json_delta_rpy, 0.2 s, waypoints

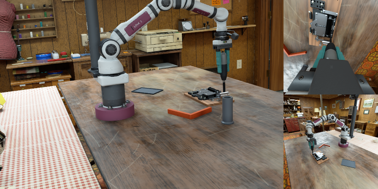R 520 -35 143, 1 -5 -100, 99 11 0, 32. Camera -315 -1402 450, 29 92 -25, 95 -32 -7

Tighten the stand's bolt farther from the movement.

{"arm": {"position": {"x": -0.4, "y": -0.2, "z": -3.3}, "rotation": {"roll": 0.0, "pitch": 0.1, "yaw": 0.0}, "grip": 0.00}}
